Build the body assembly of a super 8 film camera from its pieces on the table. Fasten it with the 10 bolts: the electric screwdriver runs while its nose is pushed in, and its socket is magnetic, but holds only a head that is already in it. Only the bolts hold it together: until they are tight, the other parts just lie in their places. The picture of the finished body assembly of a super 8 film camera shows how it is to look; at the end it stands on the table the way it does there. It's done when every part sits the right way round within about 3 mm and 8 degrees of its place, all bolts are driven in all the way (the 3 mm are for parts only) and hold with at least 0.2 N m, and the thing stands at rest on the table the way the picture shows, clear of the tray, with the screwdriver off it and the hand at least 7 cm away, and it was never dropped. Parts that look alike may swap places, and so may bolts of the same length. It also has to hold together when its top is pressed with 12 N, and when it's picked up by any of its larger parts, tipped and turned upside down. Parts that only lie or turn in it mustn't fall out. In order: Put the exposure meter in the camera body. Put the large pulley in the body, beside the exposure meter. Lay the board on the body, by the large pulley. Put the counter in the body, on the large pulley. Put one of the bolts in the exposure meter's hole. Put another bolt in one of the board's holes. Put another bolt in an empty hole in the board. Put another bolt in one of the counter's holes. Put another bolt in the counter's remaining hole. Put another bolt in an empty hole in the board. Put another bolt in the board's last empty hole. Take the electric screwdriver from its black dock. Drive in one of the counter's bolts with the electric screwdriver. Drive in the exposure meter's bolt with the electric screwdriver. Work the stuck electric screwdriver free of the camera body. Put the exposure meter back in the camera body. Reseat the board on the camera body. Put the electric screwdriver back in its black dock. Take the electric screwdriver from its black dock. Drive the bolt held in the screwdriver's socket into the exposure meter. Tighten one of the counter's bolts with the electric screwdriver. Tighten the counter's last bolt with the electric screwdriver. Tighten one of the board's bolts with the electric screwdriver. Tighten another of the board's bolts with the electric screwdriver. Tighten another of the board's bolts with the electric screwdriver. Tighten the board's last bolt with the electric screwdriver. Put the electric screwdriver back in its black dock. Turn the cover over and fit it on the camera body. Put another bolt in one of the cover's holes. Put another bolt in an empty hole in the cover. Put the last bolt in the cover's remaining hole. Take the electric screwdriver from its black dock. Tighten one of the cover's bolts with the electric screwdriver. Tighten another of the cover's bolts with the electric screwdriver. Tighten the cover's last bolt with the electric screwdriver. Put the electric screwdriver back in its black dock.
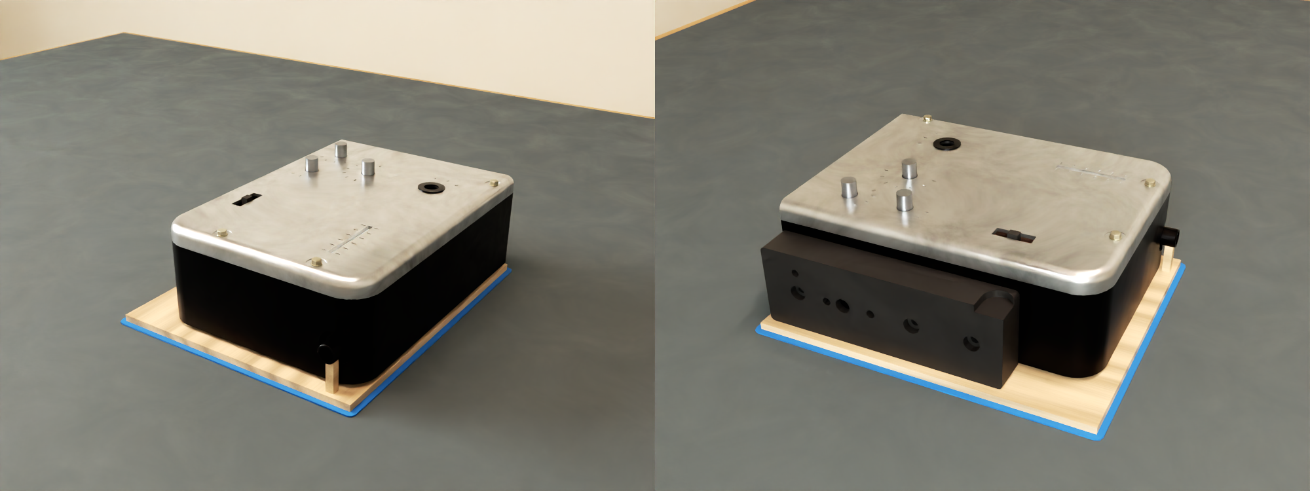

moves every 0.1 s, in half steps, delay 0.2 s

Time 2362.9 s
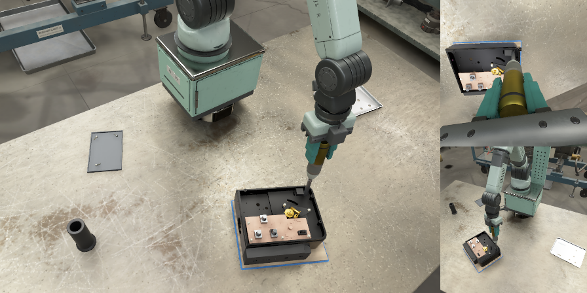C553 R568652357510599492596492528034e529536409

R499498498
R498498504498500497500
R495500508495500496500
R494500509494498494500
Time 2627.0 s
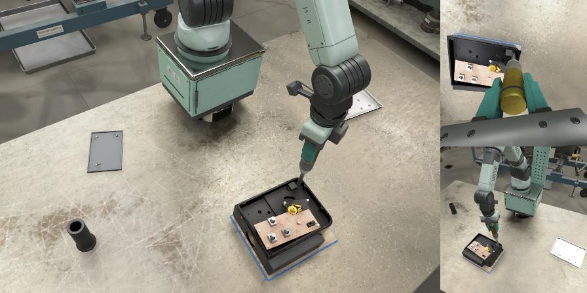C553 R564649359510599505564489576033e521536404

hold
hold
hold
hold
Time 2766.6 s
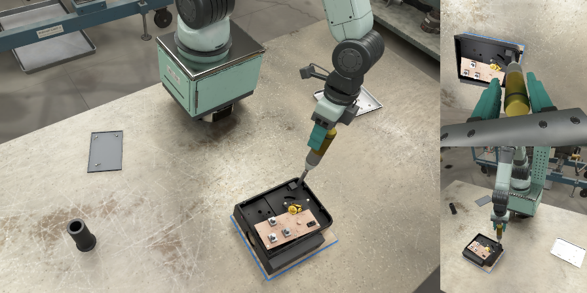C553 R569648367499599490564509576042e529533415

hold
hold
hold
hold
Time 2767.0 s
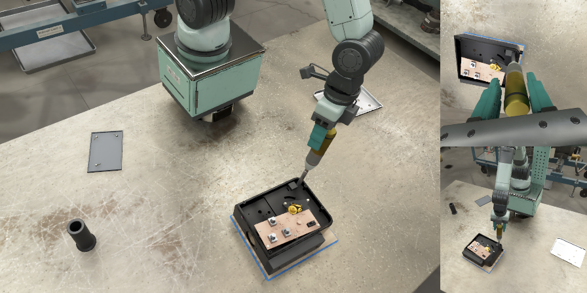C553 R569648367499599490564509576042e529533415

hold
hold
hold
hold
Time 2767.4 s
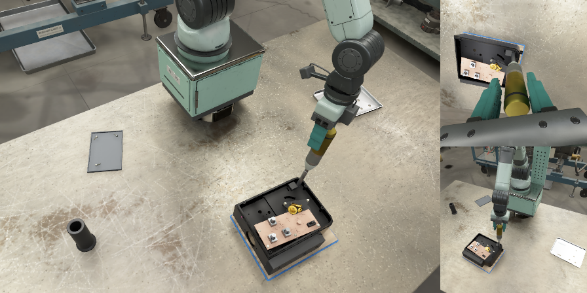C553 R569648367499599490564509576042e529533415

hold
hold
R500502500
R502504499501500502500
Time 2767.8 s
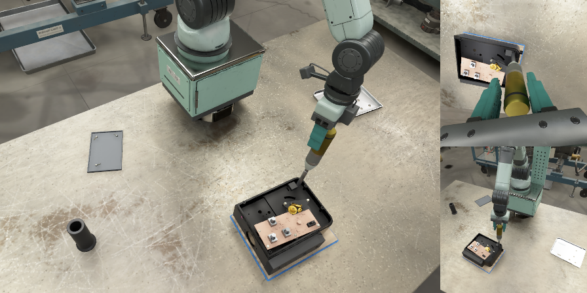C553 R569648367499599490564509576042e529533415

R502508499
R501508497501500502500
R501508497
R502508499501500502500
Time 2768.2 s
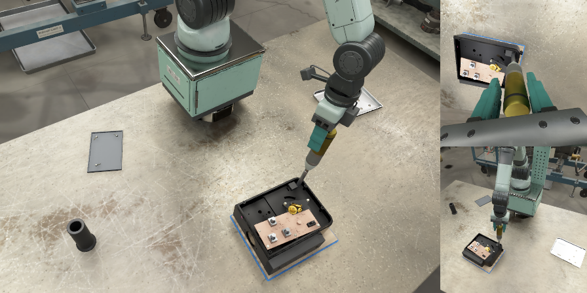C553 R569649367498600491564509576042e530534415

R502508499
R502508499501500502500
R501508497
R502506496501500502500
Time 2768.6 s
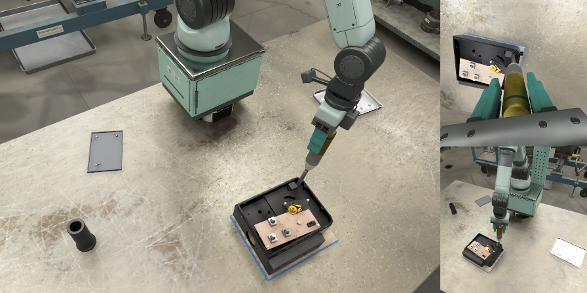C553 R569651366497600491564509576042e531535413

R502506496
R502508499499500503500
R502508499
R502508499501500502500
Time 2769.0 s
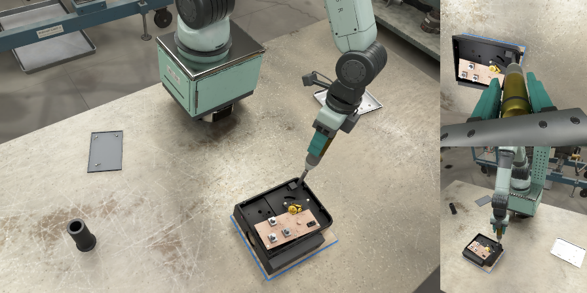C553 R570652365496600492564509576042e532536412

R502508499501500502500
R502508499502500503500
R502508496
R502508496
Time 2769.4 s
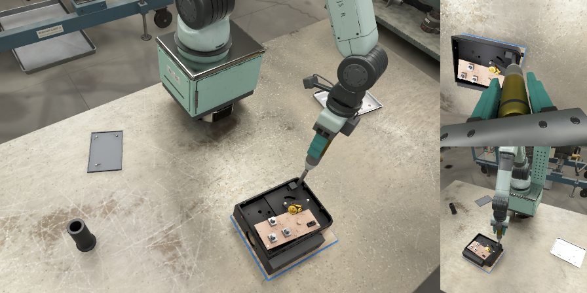C553 R570654365494599492564510576042e534537411

hold
R500502500
hold
hold
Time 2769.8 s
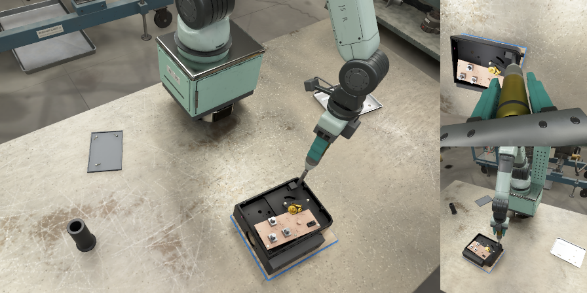C553 R570655365493599493564510576042e535538410

hold
hold
hold
hold
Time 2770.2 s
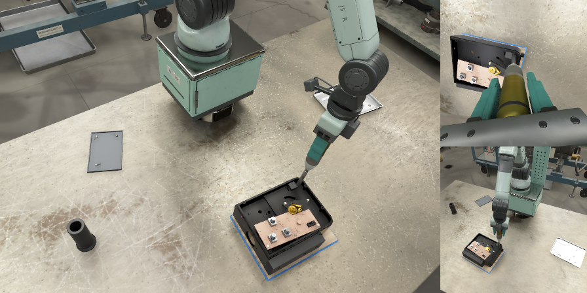C553 R570656365493599493564510576042e535538410

hold
hold
hold
hold
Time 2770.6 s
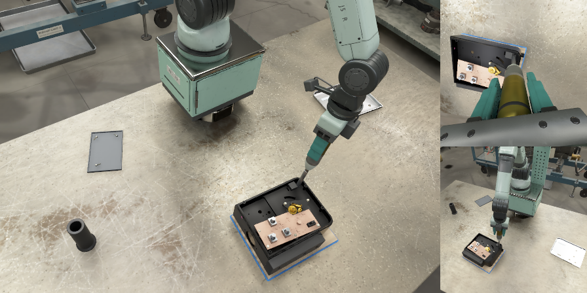C553 R570655365493599493564510576042e535538410

hold
hold
hold
hold
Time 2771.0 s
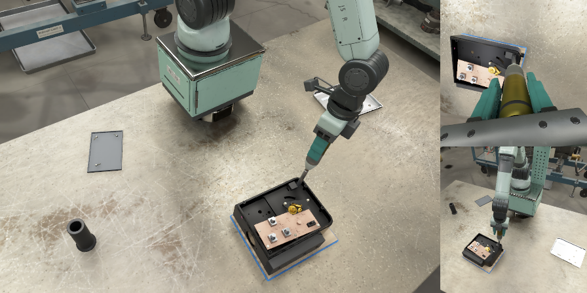C553 R570655365493599493564510576042e535538410

hold
hold
hold
hold
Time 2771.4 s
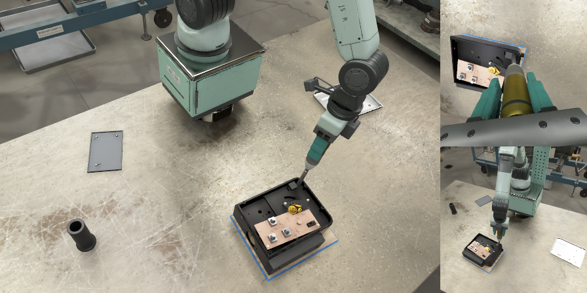C553 R570655365493599493564510576043e535538410

hold
hold
hold
hold
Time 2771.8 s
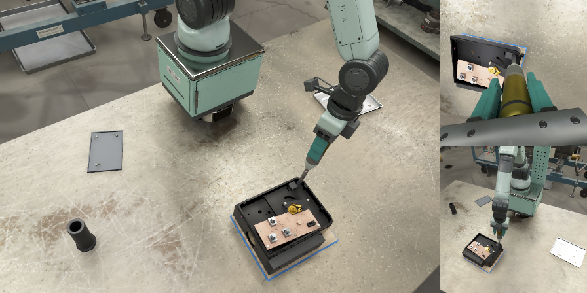C553 R570655365493599493564510576042e535538410

hold
hold
hold
hold
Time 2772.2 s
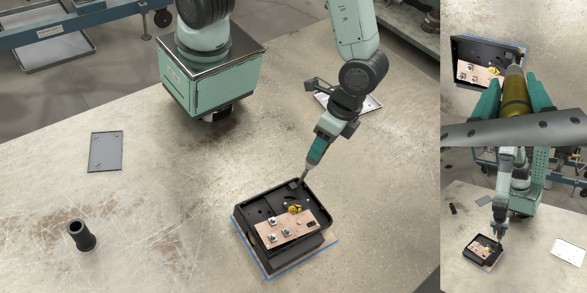C553 R570655365493599493564510576042e535538410

hold
R500500500501500502460
R500500500501500502460
R502500499500500500460
